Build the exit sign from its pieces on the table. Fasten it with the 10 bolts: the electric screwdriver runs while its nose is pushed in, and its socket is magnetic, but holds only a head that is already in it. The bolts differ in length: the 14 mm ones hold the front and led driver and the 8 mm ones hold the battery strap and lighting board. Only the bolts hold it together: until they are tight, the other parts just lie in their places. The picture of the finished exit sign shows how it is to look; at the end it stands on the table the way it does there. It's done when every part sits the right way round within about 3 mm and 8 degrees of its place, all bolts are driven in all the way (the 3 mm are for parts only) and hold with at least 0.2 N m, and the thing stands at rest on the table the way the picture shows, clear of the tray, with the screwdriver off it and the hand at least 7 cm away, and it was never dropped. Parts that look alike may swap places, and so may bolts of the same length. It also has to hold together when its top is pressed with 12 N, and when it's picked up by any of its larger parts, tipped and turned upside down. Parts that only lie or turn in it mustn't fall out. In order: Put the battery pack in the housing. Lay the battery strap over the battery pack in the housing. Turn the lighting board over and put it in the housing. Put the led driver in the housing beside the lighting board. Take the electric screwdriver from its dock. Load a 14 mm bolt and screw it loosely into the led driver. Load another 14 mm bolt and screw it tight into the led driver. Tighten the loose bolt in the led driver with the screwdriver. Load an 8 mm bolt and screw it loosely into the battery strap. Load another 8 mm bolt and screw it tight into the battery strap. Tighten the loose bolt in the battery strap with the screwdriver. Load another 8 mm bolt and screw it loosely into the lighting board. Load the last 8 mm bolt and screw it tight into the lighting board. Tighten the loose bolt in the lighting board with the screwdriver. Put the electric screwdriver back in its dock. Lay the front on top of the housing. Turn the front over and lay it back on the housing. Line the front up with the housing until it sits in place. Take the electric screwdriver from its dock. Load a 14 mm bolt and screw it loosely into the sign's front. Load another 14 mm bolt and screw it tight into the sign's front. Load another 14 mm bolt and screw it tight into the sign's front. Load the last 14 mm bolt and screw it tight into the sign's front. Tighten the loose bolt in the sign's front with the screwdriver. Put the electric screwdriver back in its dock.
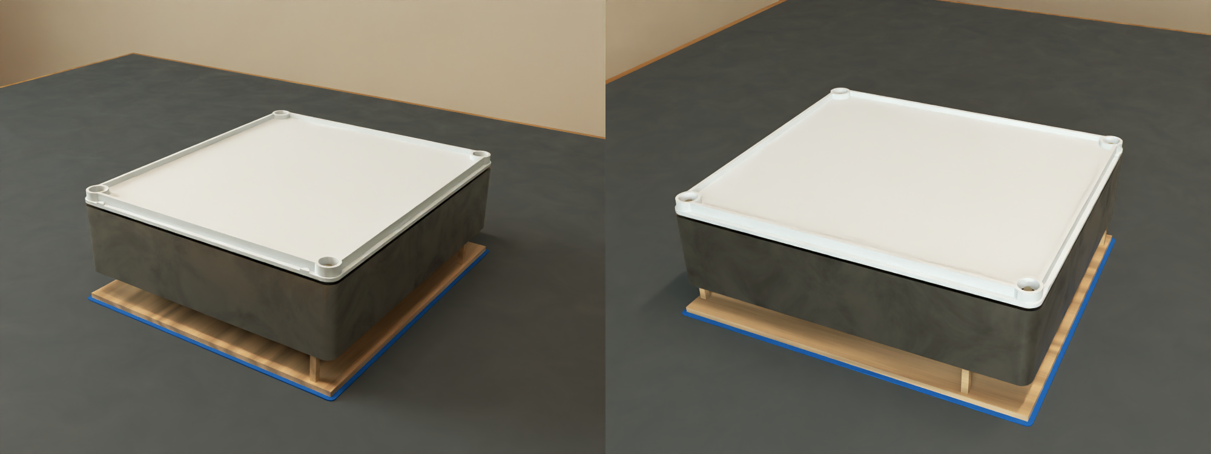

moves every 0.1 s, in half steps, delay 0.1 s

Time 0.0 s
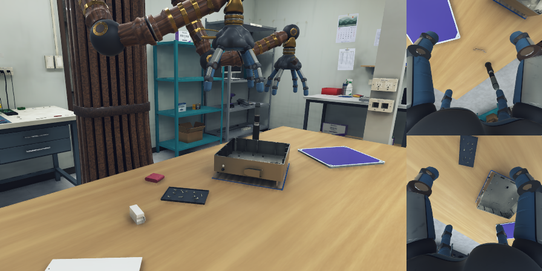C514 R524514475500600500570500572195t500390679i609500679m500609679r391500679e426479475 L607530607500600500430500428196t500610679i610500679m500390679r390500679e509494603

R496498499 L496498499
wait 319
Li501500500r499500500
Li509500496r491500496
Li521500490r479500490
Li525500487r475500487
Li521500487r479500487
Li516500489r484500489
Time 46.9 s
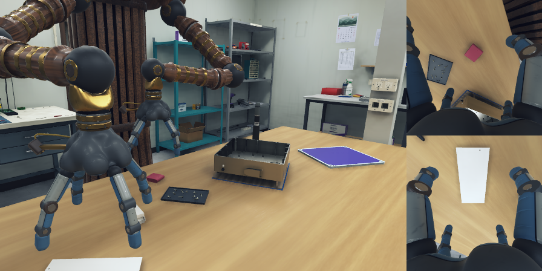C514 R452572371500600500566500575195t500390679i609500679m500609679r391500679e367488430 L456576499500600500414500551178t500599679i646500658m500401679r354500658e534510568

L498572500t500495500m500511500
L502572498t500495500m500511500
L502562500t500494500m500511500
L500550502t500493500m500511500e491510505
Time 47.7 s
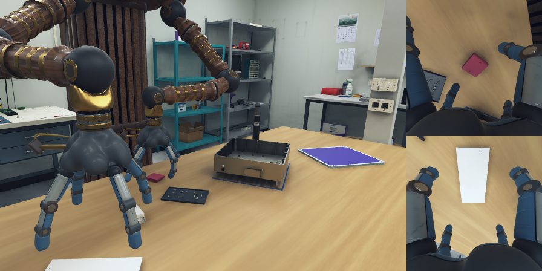C514 R452572370500600500566500575195t500390679i609500679m500609679r391500679e367489430 L456598498500600500414500551134t500581679i646500658m500428679r354500658e529516571

Lt500492500m500512500
Lt500492500m500512500
Lt500491500m500512500
Lt500489500m500513500
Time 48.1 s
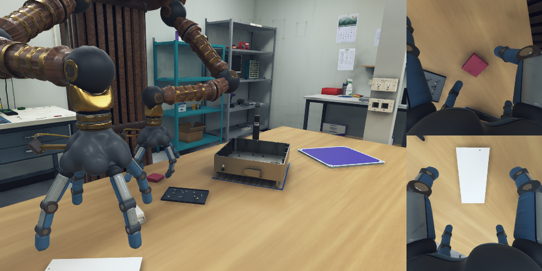C514 R452572371500600500566500575195t500390679i609500679m500609679r391500679e367489430 L456598498500600500414500551110t500571679i646500658m500442679r354500658e529517571

Lt500488500m500513497
Lt500488500m500513492
Lt500487499m500511488
Lt500487499m500508490
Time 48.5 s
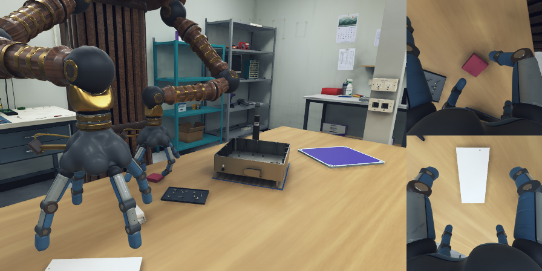C514 R452572371500600500566500575195t500390679i609500679m500609679r391500679e367489430 L456598498500600500414500551078t500556679i646500658m500459674r354500658e529517571

Lt500487494m500504493
Lt500489491m500503495
L497502504t500490488
L497506504t500496494
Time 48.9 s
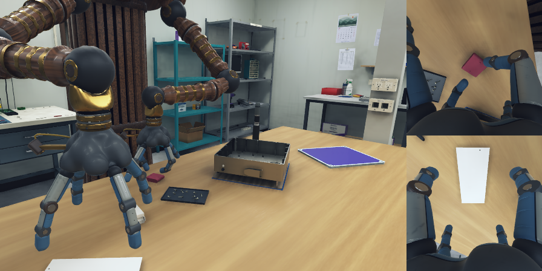C514 R452572371500600500566500575195t500390679i609500679m500609679r391500679e367489430 L456598498500600500414500551055t500540672i646500658m500466664r354500658e529517571

L497512504t500496495
L497518504498502500500t500498497
L497520504t500497499m500502499
L499518504t500499502i495500504m500505498r505500504
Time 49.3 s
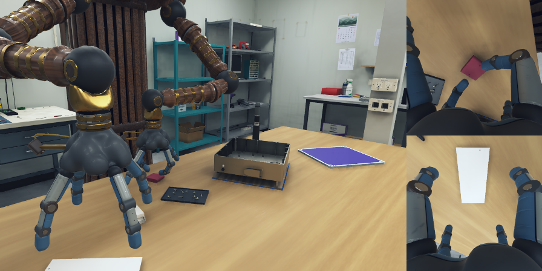C514 R452572371500600500566500575195t500390679i609500679m500609679r391500679e367489430 L455602498500600500414500551049t500535664i646500658m500466663r354500658e528518572

L500514502t500498501i492500506m500506497r508500506
L498508502t500500499i501500499m500498501r499500499
Lt500500498
L500500502t500501498m500496502
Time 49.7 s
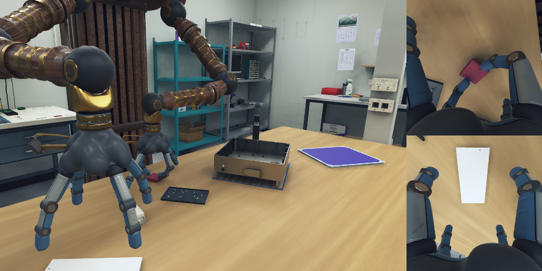C514 R452572371500600500566500575195t500390679i609500679m500609679r391500679e367489430 L455604498500600499414500551045t500533665i642500660m500469662r358500660e527519572

Lt500499498m500501501
Lt500495499m500505500
hold
L499500504m500505500
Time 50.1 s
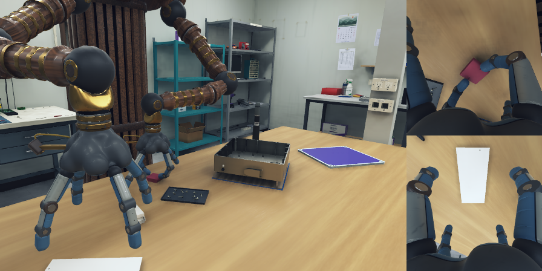C514 R452572371500600500566500575195t500390679i609500679m500609679r391500679e367489430 L455604498500600499414500551043t500531663i645500658m500469663r355500658e527519572

Lm500505500
Lt500494500m500505500
Lm500499500
Lt500495500
